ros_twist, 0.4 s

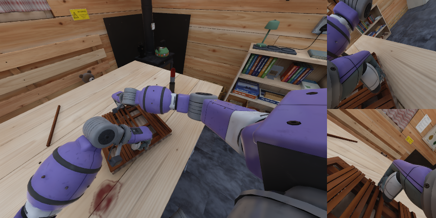R 698 -121 49, 30 4 -95, 94 13 31, 0, tips 21 44 80, 17 48 125, 6 44 75, -10 40 66. L 384 -114 52, 0 1 -100, 2 100 1, 0, tips 21 -44 80, 17 -48 124, 6 -44 74, -10 -40 66. Base. Head -37 45. Camera 167 -49 500, 56 -42 -71, -60 -80 0

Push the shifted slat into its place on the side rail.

right_twist: {linear: {x: 0.000, y: 0.000, z: 0.000}, angular: {x: 0.00, y: 0.00, z: 0.00}}
right_gripper: {position: 0.000}
right_thumb: {thumb_x: 0.000, thumb_y: 0.000, thumb_z: 0.000}
right_index: {index_x: 0.000, index_y: 0.000, index_z: 0.000}
right_middle: {middle_x: 0.000, middle_y: 0.000, middle_z: 0.000}
right_ring: {ring_x: 0.000, ring_y: 0.000, ring_z: 0.000}
left_twist: {linear: {x: 0.000, y: 0.000, z: 0.000}, angular: {x: 0.00, y: 0.00, z: 0.00}}
left_gripper: {position: 0.000}
left_thumb: {thumb_x: 0.000, thumb_y: 0.000, thumb_z: 0.000}
left_index: {index_x: 0.000, index_y: 0.000, index_z: 0.000}
left_middle: {middle_x: 0.000, middle_y: 0.000, middle_z: 0.000}
left_ring: {ring_x: 0.000, ring_y: 0.000, ring_z: 0.000}
cmd_vel: {linear: {x: 0.000, y: 0.000}, angular: {z: 0.000}}
head: {pan: 0.00, tilt: 0.00}
